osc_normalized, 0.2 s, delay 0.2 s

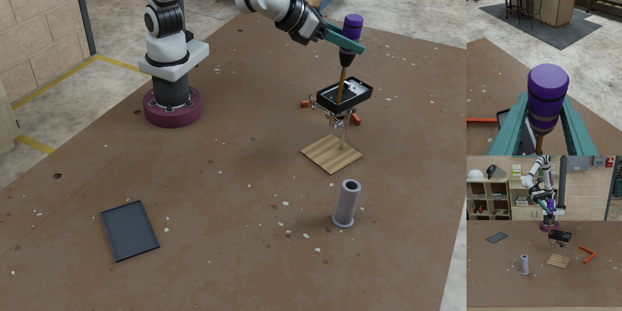R 489 -10 350, 68 57 -46, 64 -77 -1, 37. Camera 682 -855 767, -37 66 -66, 87 49 1

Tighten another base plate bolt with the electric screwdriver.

[0.000, 0.000, -0.012, 0.000, 0.000, 0.000, 0.32]
